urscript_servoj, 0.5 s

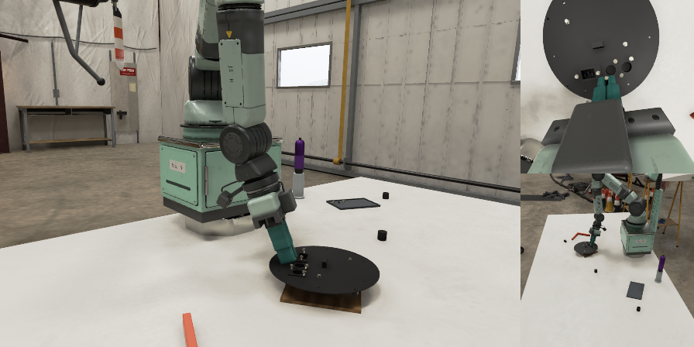R joints 29 50 7 137 -38 -22 -23, 346 -98 813, 30 21 -93, 57 -82 0, 6. Camera 806 -572 1091, -74 65 -19, 66 75 2
servoj([0.5043, 0.8742, 0.1176, 2.3917, -0.6583, -0.3894, -0.4005])
rq_move(238)

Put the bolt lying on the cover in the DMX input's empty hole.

rq_move(198)
